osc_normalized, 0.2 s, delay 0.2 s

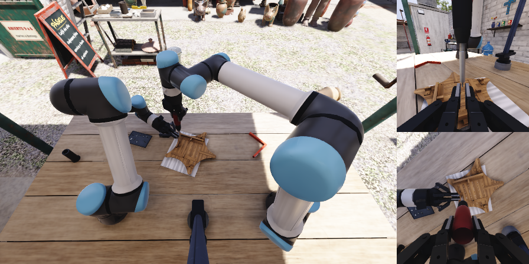R 415 102 299, 0 1 -100, -57 -82 -1, 34. L 437 135 104, -57 -82 -9, -82 57 0, 8. Camera -87 -1 855, 59 0 -81, -1 -100 0

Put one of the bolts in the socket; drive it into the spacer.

[-0.015, 0.023, -0.079, 0.000, 0.000, 0.000, 1.00, 0.020, 0.144, -0.002, 0.141, -0.131, -0.009, 0.79]
